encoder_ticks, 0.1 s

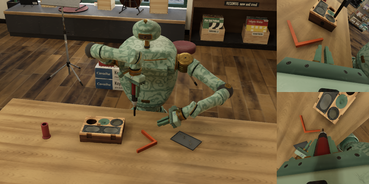R joints 138 10 -97 80 -99 115 69, 527 -11 259, 2 -1 -100, -61 -79 0, 31. L joints 77 57 -67 105 -75 63 -63, 523 131 80, 1 -85 -53, -96 -15 23, 10. Torso joints 166. Base. Camera 1923 236 1089, -85 -14 -50, -16 99 1
3615,2163,940,2964,920,3351,2833,31,2924,2700,1281,3246,1197,2761,1329,10,166,0,0,2048

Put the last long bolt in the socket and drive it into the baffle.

3623,2245,914,2999,913,3355,2778,21,3051,2722,1195,3226,1038,2900,1530,13,166,0,0,2048
